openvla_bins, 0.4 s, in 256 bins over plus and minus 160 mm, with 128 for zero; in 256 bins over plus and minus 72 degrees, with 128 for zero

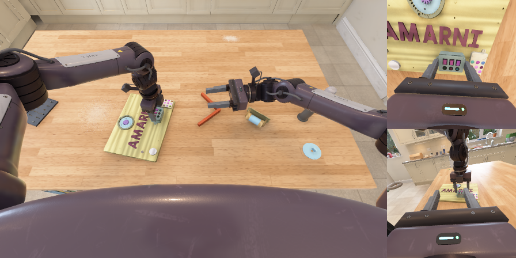R 60 -112 623, -99 11 6, -6 -85 53, 59. L -165 -75 762, -1 46 89, 20 -87 46, 63. Base. Head 0 62. Camera 693, 0 -47 -89

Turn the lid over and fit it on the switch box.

128 128 128 128 128 128 136 127 129 130 128 128 128 124 128 128 128 128 128
